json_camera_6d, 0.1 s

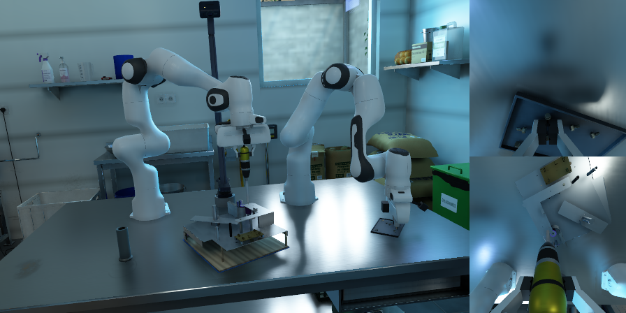R 37 -11 1300, 8 98 18, -99 9 -8, 34. L 624 254 1333, 6 98 21, -20 21 -96, 3. Camera 572, -6 -98 -20
{"right": {"position": [0.037, -0.011, 1.300], "rotation": [0.098, 0.175, -0.980, -0.992, 0.093, -0.083], "gripper": 0.034}, "left": {"position": [0.624, 0.254, 1.333], "rotation": [0.978, -0.018, -0.209, -0.200, 0.214, -0.956], "gripper": 0.003}}

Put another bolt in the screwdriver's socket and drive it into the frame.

{"right": {"position": [0.037, -0.010, 1.299], "rotation": [0.099, 0.176, -0.979, -0.992, 0.092, -0.084], "gripper": 0.024}, "left": {"position": [0.624, 0.254, 1.333], "rotation": [0.978, -0.018, -0.208, -0.200, 0.214, -0.956], "gripper": 0.005}}
